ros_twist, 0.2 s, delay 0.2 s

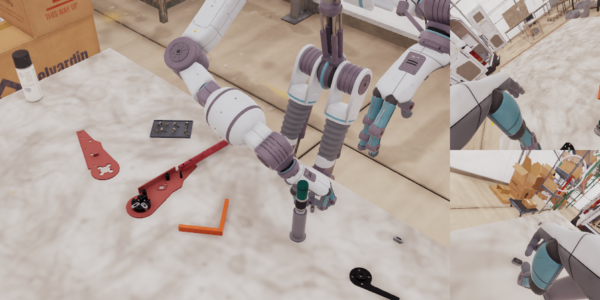R 416 313 787, -2 2 -100, -46 89 3, 7, tips 25 39 132, 26 78 134, 9 54 80. L 556 551 1314, 0 0 -100, -100 0 0, 119, tips 21 13 152, 30 -130 154, 6 -130 154. Base. Camera 1337 900 1970, -52 -54 -66, -70 71 -3

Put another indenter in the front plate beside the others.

right_twist: {linear: {x: 0.000, y: 0.000, z: 0.000}, angular: {x: 0.00, y: 0.00, z: 0.00}}
right_gripper: {position: 0.011}
right_thumb: {thumb_x: 0.000, thumb_y: 0.000, thumb_z: 0.000}
right_index: {index_x: 0.000, index_y: 0.000, index_z: 0.000}
right_middle: {middle_x: 0.000, middle_y: 0.000, middle_z: 0.000}
left_twist: {linear: {x: 0.000, y: 0.000, z: 0.000}, angular: {x: 0.00, y: 0.00, z: 0.00}}
left_gripper: {position: 0.119}
left_thumb: {thumb_x: 0.000, thumb_y: 0.000, thumb_z: 0.000}
left_index: {index_x: 0.000, index_y: 0.000, index_z: 0.000}
left_middle: {middle_x: 0.000, middle_y: 0.000, middle_z: 0.000}
cmd_vel: {linear: {x: 0.000, y: 0.000}, angular: {z: 0.00}}
